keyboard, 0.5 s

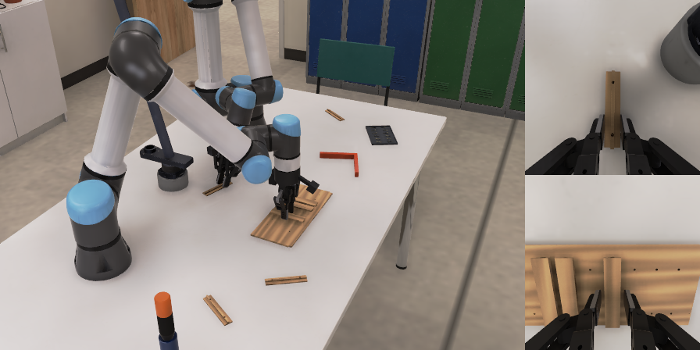R 58 975 1409, 1 100 -1, -47 0 -88, 32. L -144 986 1604, -27 93 -25, -70 0 72, 22. Camera 1013, -1 52 85, 100 2 0

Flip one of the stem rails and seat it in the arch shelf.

R> d2 r21 s1 i1 j1 L> d2 r23 s1 x5
